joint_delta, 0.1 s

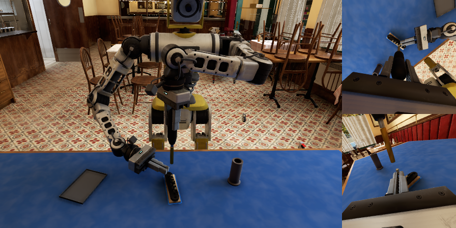R joints 3 38 -36 93 -43 29 -110, 421 -88 71, 50 86 -13, 86 -50 0, 4. L joints 85 1 -77 79 83 -101 -163, 429 -66 263, 0 0 -100, -86 -50 0, 31. Torso joints 442. Base. Camera 1024 -97 588, -90 4 -44, 4 100 2

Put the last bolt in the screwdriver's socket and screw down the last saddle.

R508482494487495499496503 L501500501500501499500469 B500500500
